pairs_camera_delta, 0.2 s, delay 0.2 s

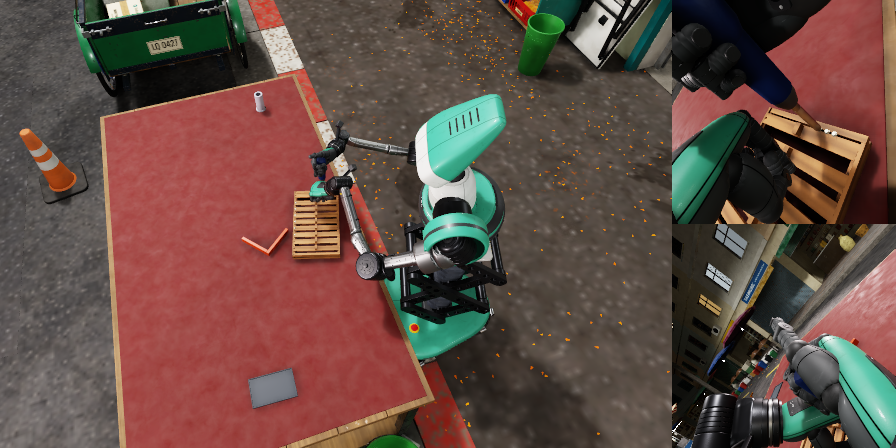R -42 -192 1775, 19 76 -63, -98 12 -14, 0, tips 67 94 80, 22 44 81, 5 38 77, -12 36 71, -29 43 74. L -52 -96 1903, 3 56 83, 82 46 -34, 0, tips 21 -44 80, 17 -47 124, 6 -43 74, -9 -40 66, -23 -39 60. Base. Camera 1579, -2 -56 -83

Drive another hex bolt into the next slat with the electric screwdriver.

R: position x=+0 y=+4 z=+3 rotation rx=-0.1 ry=+0.2 rz=-0.1 thumb thumb_x=-2 thumb_y=+2 thumb_z=+0 index index_x=+1 index_y=+0 index_z=-4 middle middle_x=+0 middle_y=+2 middle_z=-7 ring ring_x=+0 ring_y=+1 ring_z=-5 little little_x=+0 little_y=+0 little_z=-1 | L: position x=+0 y=+0 z=+0 thumb thumb_x=-1 thumb_y=+0 thumb_z=+1 index index_x=+0 index_y=-2 index_z=+0 middle middle_x=+0 middle_y=+0 middle_z=+0 ring ring_x=+0 ring_y=+0 ring_z=+0 little little_x=+0 little_y=+0 little_z=+0
